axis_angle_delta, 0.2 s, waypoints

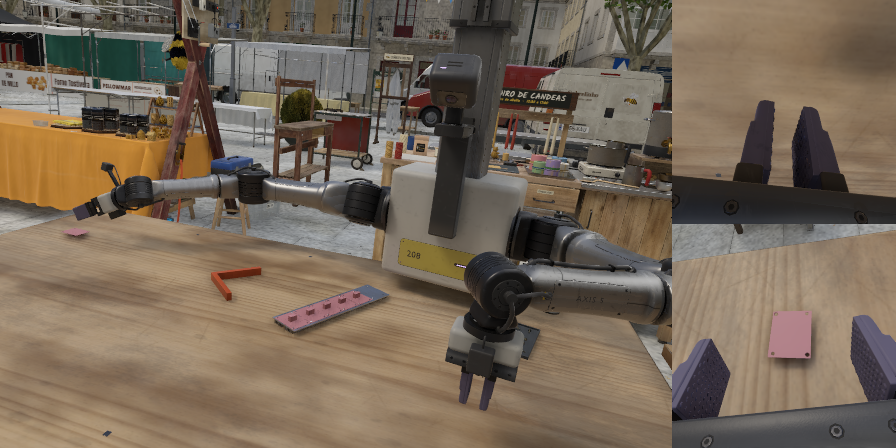R 306 -983 91, 24 -87 -42, -97 -26 0, 94. L 545 186 88, 0 0 -100, -5 100 0, 18. Base. Camera 1184 249 501, -86 -42 -28, -46 88 9

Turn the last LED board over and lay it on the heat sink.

right position: 1.1 -2.8 -3.3; rotation: -0.05 0.02 -1.00 7.5; gripper: 6.6
left position: 0.0 0.0 0.0; rotation: 0.54 -0.56 -0.63 0.4
base: 0.0 0.0 0.0
